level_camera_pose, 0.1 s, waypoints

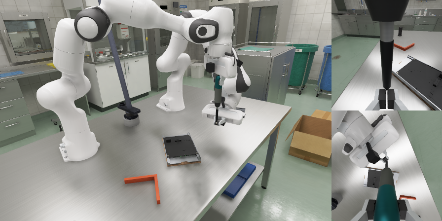R 216 243 835, 0 100 1, 29 0 -96, 31. L 226 456 847, -54 23 -81, -83 0 56, 2. Camera 585, -2 41 91, 100 5 0
R554561459500600501529500404031 L557614462446523419417500556002

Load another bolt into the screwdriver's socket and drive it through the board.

R554561459500600501523500403000 L556614462446523419417500556000
